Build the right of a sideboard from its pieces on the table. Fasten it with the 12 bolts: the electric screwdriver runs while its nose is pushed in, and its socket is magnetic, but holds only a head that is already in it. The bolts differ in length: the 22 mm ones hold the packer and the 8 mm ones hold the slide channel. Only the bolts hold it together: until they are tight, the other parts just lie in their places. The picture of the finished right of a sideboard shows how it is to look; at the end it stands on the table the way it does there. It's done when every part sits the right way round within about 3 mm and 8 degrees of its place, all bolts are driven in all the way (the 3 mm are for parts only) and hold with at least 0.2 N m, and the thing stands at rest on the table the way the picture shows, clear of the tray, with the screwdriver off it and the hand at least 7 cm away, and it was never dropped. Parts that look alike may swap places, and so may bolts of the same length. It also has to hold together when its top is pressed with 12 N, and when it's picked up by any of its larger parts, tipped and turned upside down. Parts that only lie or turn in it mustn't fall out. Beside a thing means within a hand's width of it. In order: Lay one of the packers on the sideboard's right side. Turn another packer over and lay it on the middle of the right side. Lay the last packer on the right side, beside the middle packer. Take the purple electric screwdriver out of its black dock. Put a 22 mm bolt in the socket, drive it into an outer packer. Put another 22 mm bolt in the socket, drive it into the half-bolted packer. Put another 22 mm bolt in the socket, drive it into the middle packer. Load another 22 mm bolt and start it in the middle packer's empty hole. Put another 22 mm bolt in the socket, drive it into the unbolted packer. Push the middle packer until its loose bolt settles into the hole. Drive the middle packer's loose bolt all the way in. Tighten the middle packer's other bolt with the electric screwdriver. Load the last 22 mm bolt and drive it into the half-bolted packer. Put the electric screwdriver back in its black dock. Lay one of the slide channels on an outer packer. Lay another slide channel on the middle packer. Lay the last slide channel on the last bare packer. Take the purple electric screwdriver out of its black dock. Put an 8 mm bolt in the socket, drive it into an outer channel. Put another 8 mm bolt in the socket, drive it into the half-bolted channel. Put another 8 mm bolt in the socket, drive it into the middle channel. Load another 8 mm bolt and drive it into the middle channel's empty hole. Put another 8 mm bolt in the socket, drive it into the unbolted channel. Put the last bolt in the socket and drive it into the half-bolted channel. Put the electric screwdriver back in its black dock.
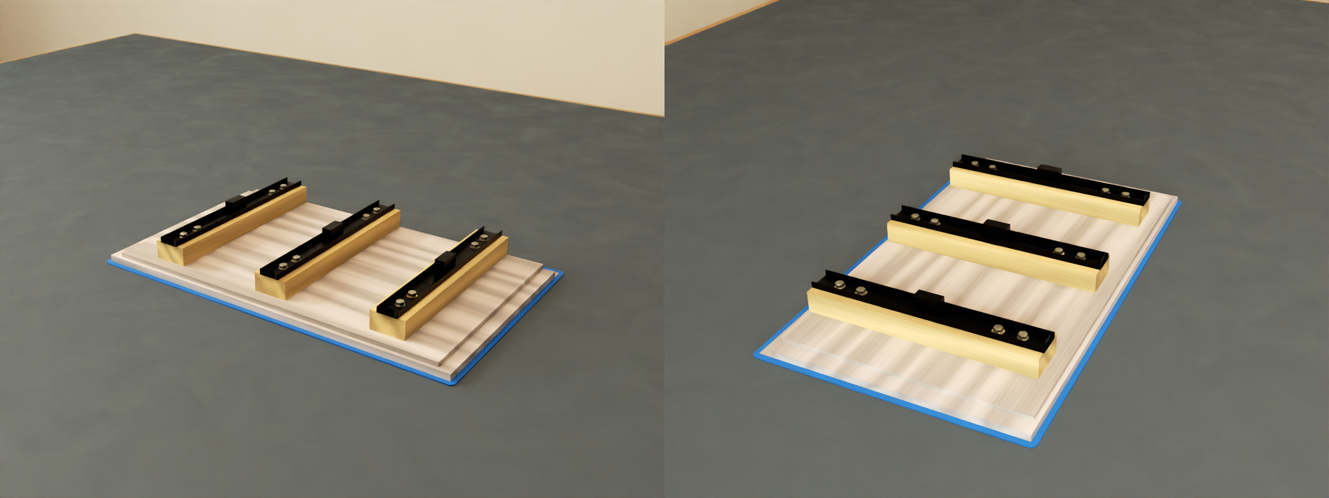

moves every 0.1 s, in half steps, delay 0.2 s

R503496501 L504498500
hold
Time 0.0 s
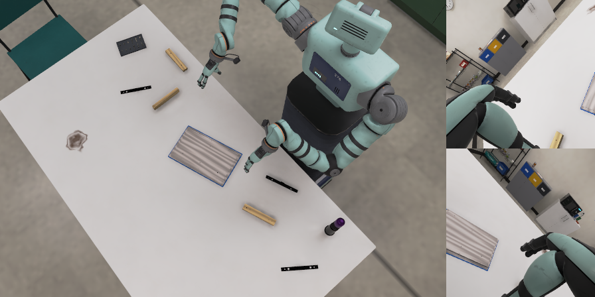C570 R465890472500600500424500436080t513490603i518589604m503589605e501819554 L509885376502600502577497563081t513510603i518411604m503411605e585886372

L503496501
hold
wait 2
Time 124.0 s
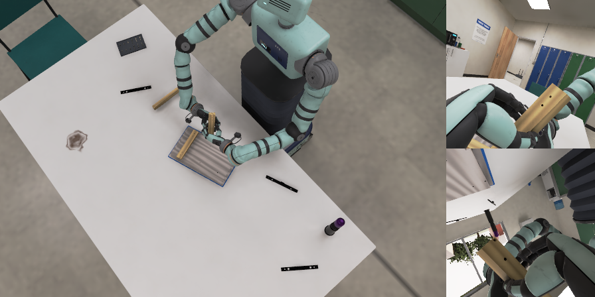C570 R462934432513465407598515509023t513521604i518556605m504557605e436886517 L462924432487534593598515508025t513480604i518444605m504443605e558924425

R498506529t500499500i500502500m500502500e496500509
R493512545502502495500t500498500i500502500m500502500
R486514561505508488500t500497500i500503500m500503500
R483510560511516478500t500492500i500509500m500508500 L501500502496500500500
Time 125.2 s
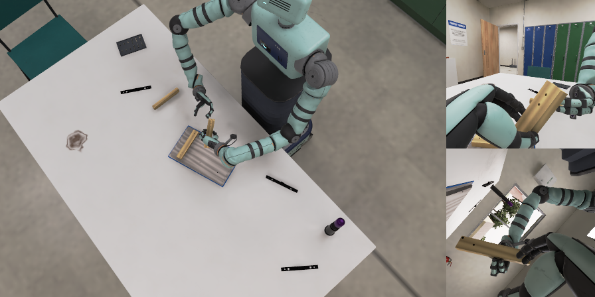C570 R449936453462500407587464465052t512507604i518571605m504571605e428882544 L458937428498570571597519484024t513481604i518444605m504444605e549917420

R474484519521534456500 L484548484443520505500t500494499
R478486517520530461500e493480529 L484548484443520505500
R483488514516522471500 L485548486444520506500
R489490509510514481500 L487544489450518505500e487492498
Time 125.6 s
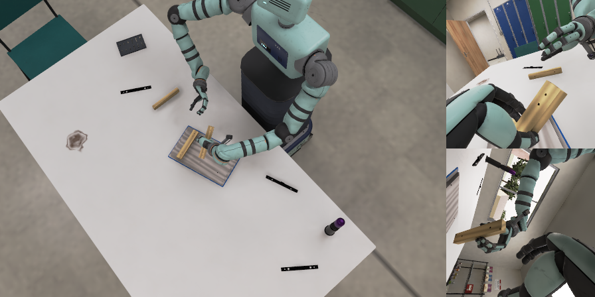C570 R442935458446532422558447438052t512507604i518571605m504572605e426878553 L454950424504594535592510462024t513481604i518444605m504444605e543914420

L491532492461514504500m500503499
R502496499500502500500 L497520495477508504500
L499506498
hold
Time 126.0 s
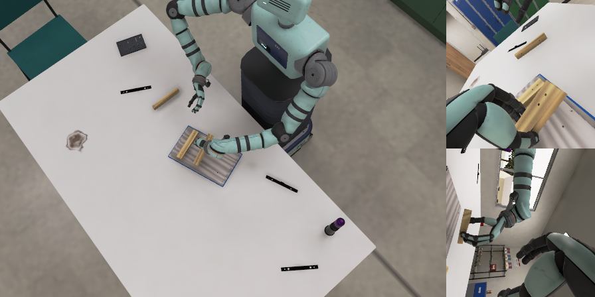C570 R440934460444543429546445430052t512507604i518571605m504572605e426876555 L451960421503600501586498449024t513481604i518444605m504444605e541914420

L503496501
hold
hold
hold
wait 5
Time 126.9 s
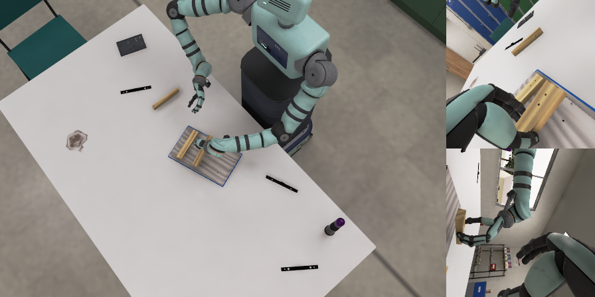C570 R440934460444543429546445430052t512507604i518571605m504572605e426877555 L451961420502600500586498449024t513481604i518444605m503444605e541914421

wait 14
Li500503500
hold
hold
hold
hold
hold
hold
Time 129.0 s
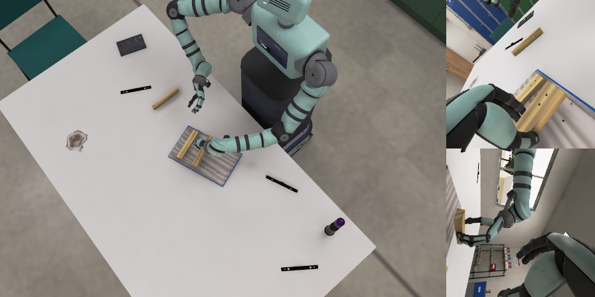C570 R440934460444543429546445430052t512507604i518571605m504572605e426877555 L451961420502600500586498449025t513481604i518444606m503444605e541914421

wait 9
L503498501498500501500
L507510501490500506500
L512522500479500512500
L514522501478502515500
L513522502482502513500
L507522501489500509500t499494499
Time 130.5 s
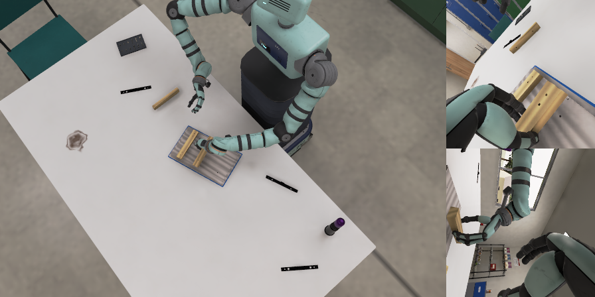C570 R440934460444543429546445430052t512507604i518571605m504572605e426877555 L452964420497599490586498449025t513481604i518444606m503444605e547918422

L503520501
L503512501i499504499
L503502501t500494499
hold
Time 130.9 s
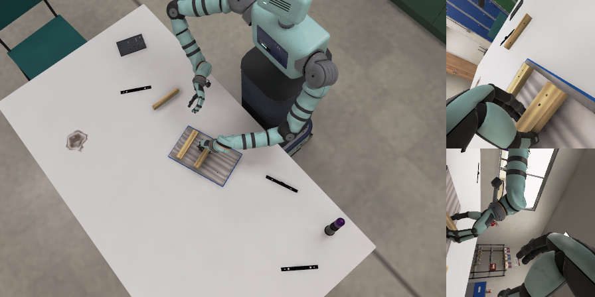C570 R440934460444543429546445430052t512507604i518571605m504572605e426877555 L453969420492598483586498449025t513481604i518444606m503444605e548920424

hold
Li500503499
hold
Lt501494499
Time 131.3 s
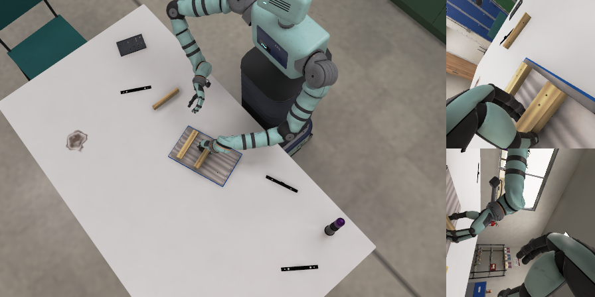C570 R440934460444543429546445430052t512507604i518571605m504572605e426877555 L453970420492598483586499449024t513481604i517444605m503444605e548920424

hold
hold
hold
hold
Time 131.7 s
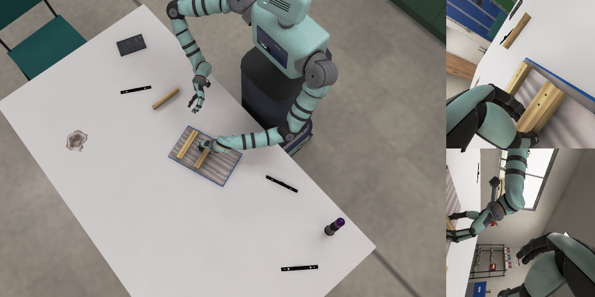C570 R440934460444543429546445430052t512507604i518571605m504572605e426877555 L453970420492598483586498449025t513481604i517444605m503444605e548920424

Lt500494499
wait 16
Lt499494499
hold
hold
Lt500494499
hold
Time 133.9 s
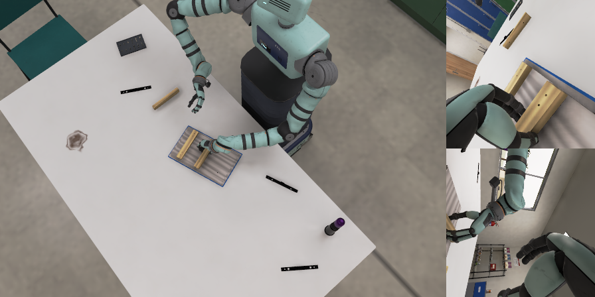C570 R440934460444543429546445430052t512507604i518571605m504572605e426877555 L453970420492598483586498449025t512481604i517444605m503444605e548920424

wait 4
L501496502
L498496504503500501500t501494499
L496498505
L498498501
L502500499
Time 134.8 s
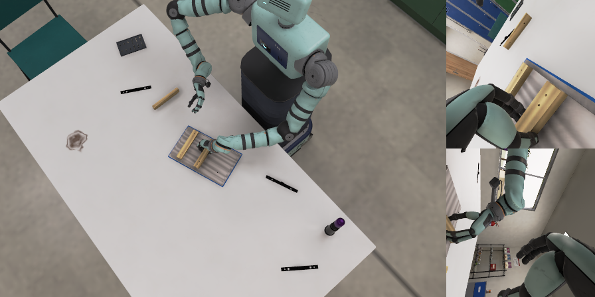C570 R440934460444543429546445430052t512507604i518571605m504572605e426877555 L452970420492598484586499449025t513481604i517444605m503444605e548919424

L504504500
hold
L503500501
hold
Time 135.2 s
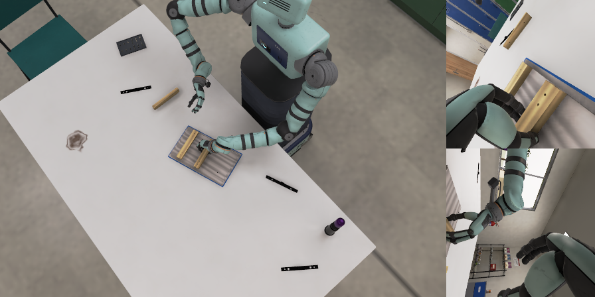C570 R440934460444543429546445430052t512507604i518571605m504572605e426877555 L452971420491598484586499449024t513481604i517444605m503444605e548919424

hold
hold
hold
hold
hold
hold
hold
hold
hold
hold
hold
Lt500494499
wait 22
L503500501498502501500
L504502500498502504500
L504502500498502504500
L504502500
L503502498
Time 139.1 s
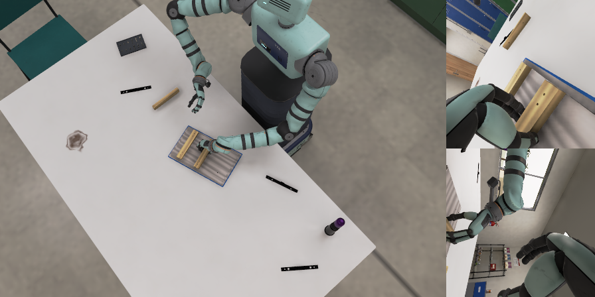C570 R440934460444543429546445430052t512507604i518571605m504572605e426877555 L452971420490598483585500448024t513481604i517444605m503444605e548920424

hold
hold
L503500501
hold
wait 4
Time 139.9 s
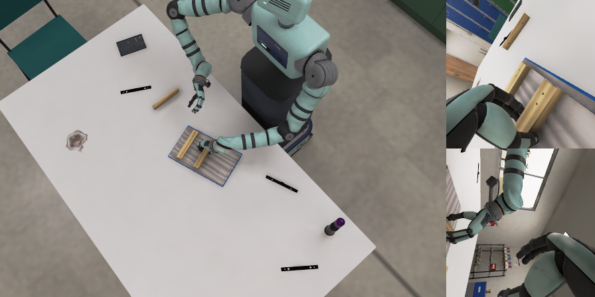C570 R440934460444543429546445430052t512507604i518571605m504572605e426877555 L452971420489598483585500448024t513481604i517444605m503444605e548920424

Lt501494499
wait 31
L502498499
L503496498
hold
L504498500498502501500
Lt500494499
L503498501498502501500
hold
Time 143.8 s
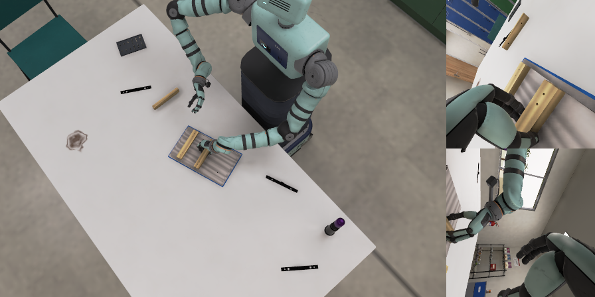C570 R440934460444543429546445430052t512507604i518571605m504572605e426877555 L453971420489598482585500447024t513481604i517444605m503444605e549920424

L503500501
L503502501
L502504499
hold
hold
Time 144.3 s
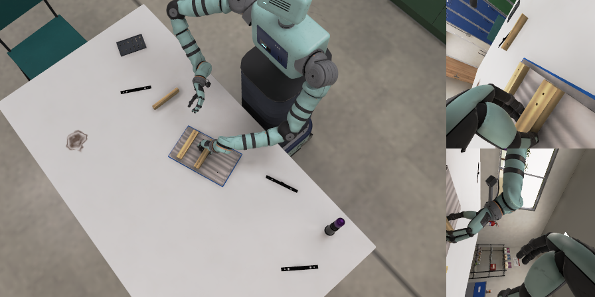C570 R440934460444543429546445430052t512507604i518571605m504572605e426877555 L453971420489598482584500446024t513481604i517444605m503444605e549920424

hold
Li501503499
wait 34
Lt500497500i500502500m500501500
Lt500499500i500501500m500501500
Lt500501500i500499500m500499500
Lt500502500i500498500m500498500
Lt500503500i500497500m500497500
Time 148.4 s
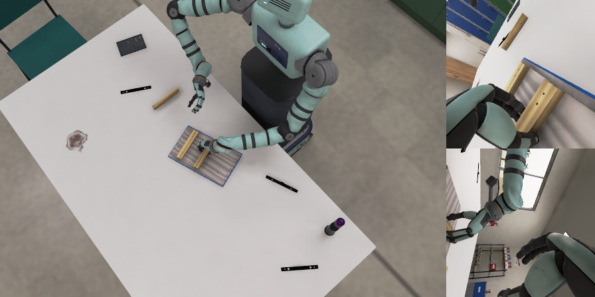C570 R440934460444543429546445430052t512507604i518571605m504572605e426877554 L452971420489598482584500446026t513481604i518443605m503442606e548920424

Lt500504500i500496500m500497500
Lt500510500i500490500m500490499
Lt500512500i500488500
Li500489501m500494500
Lt500509500i500492500
Lt501508500i500494500
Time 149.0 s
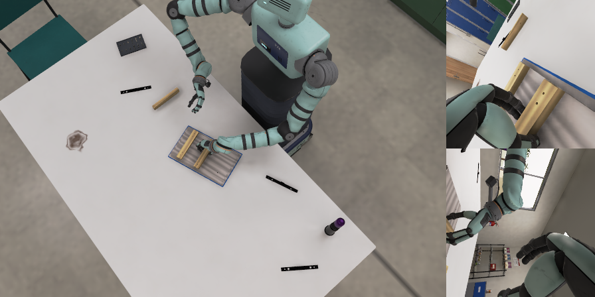C570 R440934460444543429546445430052t512507604i518571605m504572605e426877554 L452971420489598482584500446041t512487604i518434605m503433605e548920424

L503504501i500495500
L503484501t501504501
L504442500t501500501i500500501
L503424501t500492500i500505500m500501499
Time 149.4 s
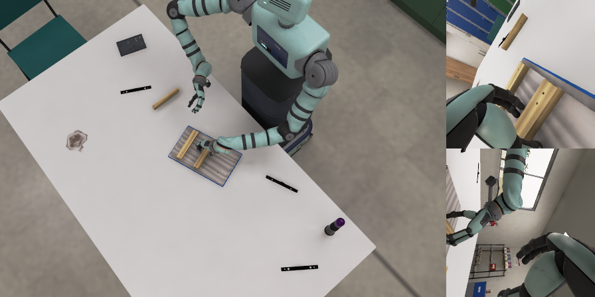C570 R440934460444543429546445430052t512507604i518571605m504572605e426877554 L452971420489598482584499446051t512494604i518428605m503433605e549920424

L503456501t500488500i500507500m500502500
Lm500502500
Lt500501500i500501500m500499500
Lt500504500m500498500
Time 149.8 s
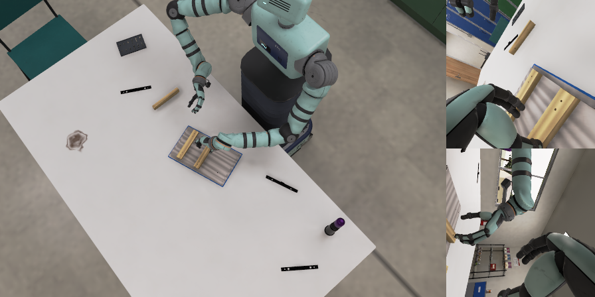C570 R440934460444543429546445430052t512507604i518571605m504572605e426877555 L453961420489598482584500446041t513487604i518433605m503434605e550919421

Lt500504500
L503496501
hold
hold
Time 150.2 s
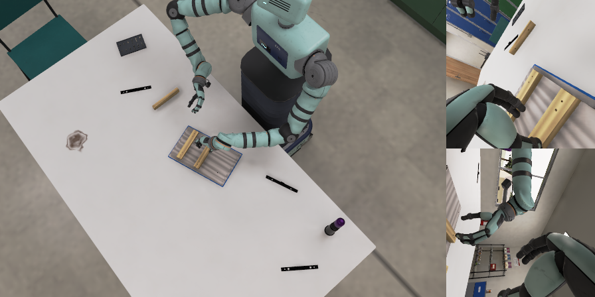C570 R440934460444543429546445430052t512507604i518571605m504572605e426877555 L453960420489598482584500446044t513489604i518433605m503432605e550919421

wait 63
R498500504498506497500
R493502508495516491500
R486506512493528483500
R478508517489540476500
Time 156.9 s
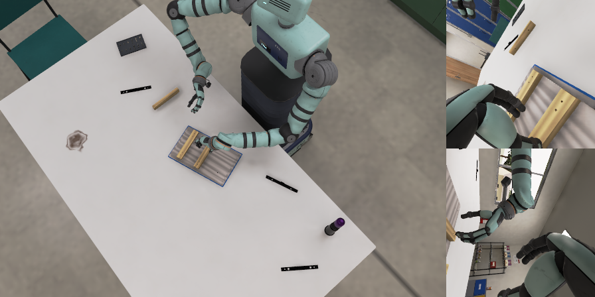C570 R439934461441544432540443428052t512507604i518571605m504572605e427879556 L453961420489598482584500446044t513489604i518433605m503432605e550919421

R473510522487548473500e522554515
R473512522486550471500
R472510520486550471500
R472510520486552471500
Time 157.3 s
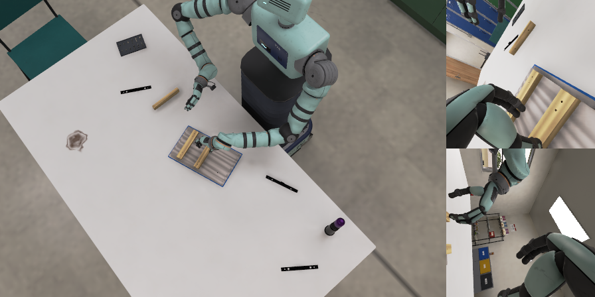C570 R432937465431552450502431427052t512507604i518571605m504572605e431890560 L453960420489598482584500446044t513489604i518433605m503432605e550919421

R472510520487552473500e533556502
R470510519487550473500
R470510519486550471500
R471510521486552471500
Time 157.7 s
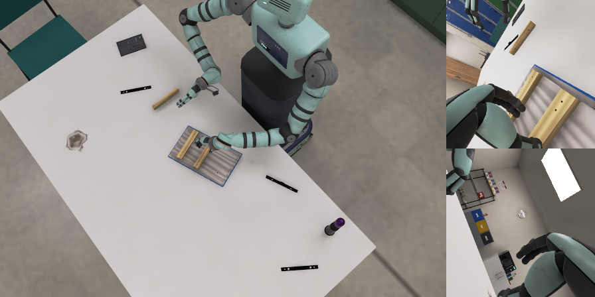C570 R425941470428564471460429442052t512507604i518571605m504572605e439902561 L453960420489598482584500446044t513489604i518433605m503432605e550919421

R469510522487552473500e539548487
R469508522487550473500
R468508520486550471500
R466510521486552471500
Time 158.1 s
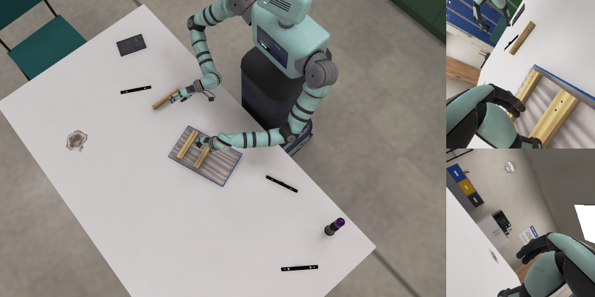C570 R419943475435575488431435467052t512507604i518571605m504572605e445910560 L453960420489598482584500446044t513489604i518433605m503432605e550919421

R466510521487552473500e539536464
R468508520487550473500
R466508521486550471500
R466508521486550471500
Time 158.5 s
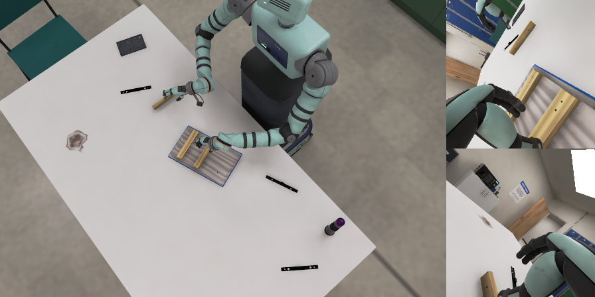C570 R410947480454589502411454509052t512507604i518571605m504572605e456921553 L453960420489598482584500446044t513489604i518433605m503432605e550918421

R467508523487550473500e521512444
R465510524487550473500
R465510524486550471500
R467510523486550471500
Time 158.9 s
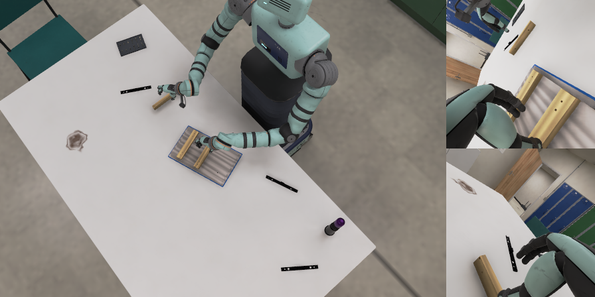C570 R403950486478597506415477547052t512507604i518571605m504572605e462924541 L453961420489598482584500446044t513489604i518433605m503432605e550919421

R473510522490544474500
R480506518492534482500
R488502511494520490500
R496498505498508497500
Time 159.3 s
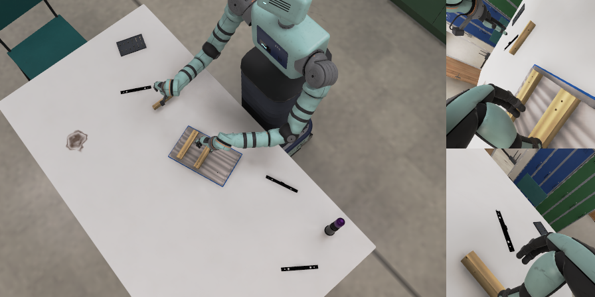C570 R397953490499600501432498574052t512507604i518571605m504572605e462921530 L453961420489598482584500446044t513489604i518433605m503432605e550919421

hold
hold
hold
hold
hold
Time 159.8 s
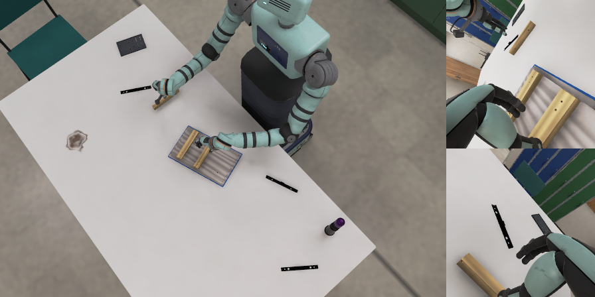C570 R396953491500600500435500576052t512507604i518571605m504572605e462921529 L453961420489598482584500446044t513489604i518433605m503432605e550919421

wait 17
R503498501t500502500i500499500m500498500
R516520512t500505500i500498500m500499500e504508519
R534548524t501509500i500495500m500497500
R535558526t501513499i500492499m500496499
R529556523m500496499
R518548515t500509498i500493499m500495499
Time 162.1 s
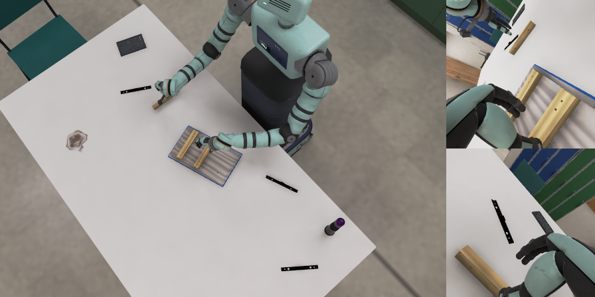C570 R401961494500600500435500576043t513513604i518568605m504569605e466925535 L453961420489598482584500446044t513489604i518433605m503432605e550919421

R508540507t499494501i500502501m500499501
R505524504t499492501
hold
hold
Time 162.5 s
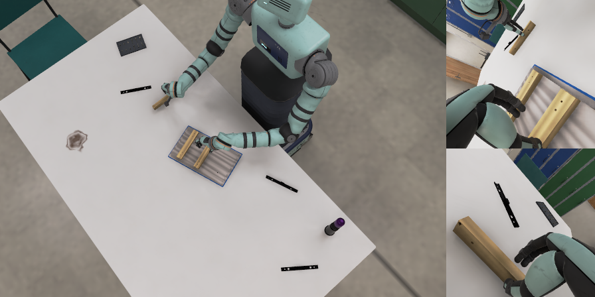C570 R404972497500600500435500576033t513518604i518563605m504566605e467926538 L453961420489598482584500446044t513489604i518433605m503432605e550919421

Rt500502500i500498500m500498500
Rt500506500i500494500m500495500
Rm500495500
Rt500505500i500494500m500495500
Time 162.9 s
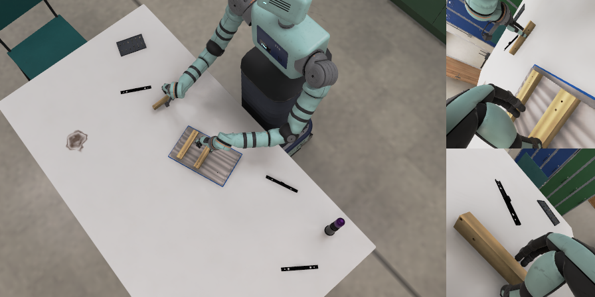C570 R404972497500600500435500576038t512515604i518564606m504565605e467926538 L453960420489598482584500446044t513489604i518433605m503432605e550919421

Rt500504500i500494500m500495500
Rt500504500i500494500m500495500
Rt500504500i500493500m500495500
Rt500504500i500493500m500495500
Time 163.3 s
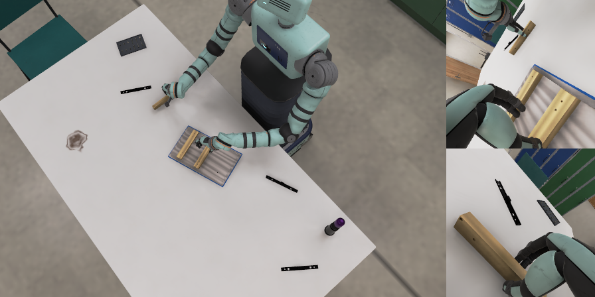C570 R404972497500600500435500576024t513521604i518557606m504559605e467926538 L453961420489598482584500446044t513489604i518433605m503432605e550919421

Rt500504500i500493500m500495500
Rt500504500i500498499m500495500
Rt500499500m500494500
Rt500499500m500494500
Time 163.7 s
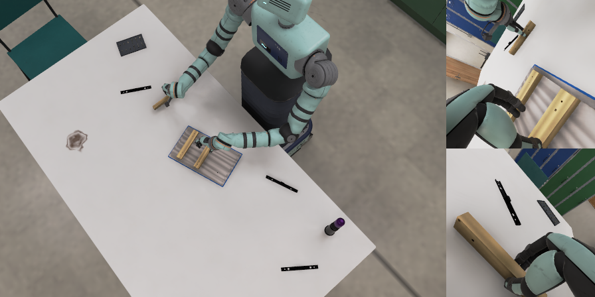C570 R404972497500600500435500576014t513524605i518550606m504553606e467926538 L453960420489598482584500446044t513489604i518433605m503432605e550919421

Rt500503499i500498499m500499499
Rt501509498i500495499m500499499
Rt501514496i500492498m500499498
Rt501514496i499491497m500497498
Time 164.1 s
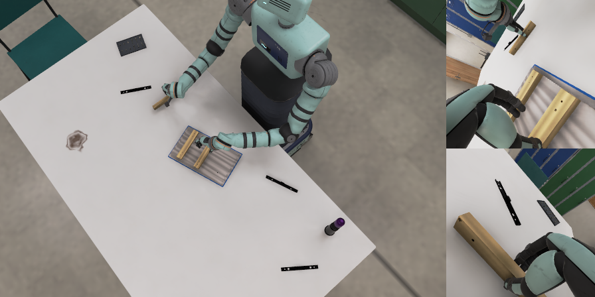C570 R404972497500600500435500576013t513524605i518550605m504549606e467926538 L453961420489598482584500446044t513489604i518433605m503432605e550919421

Rm500496498
hold
hold
hold
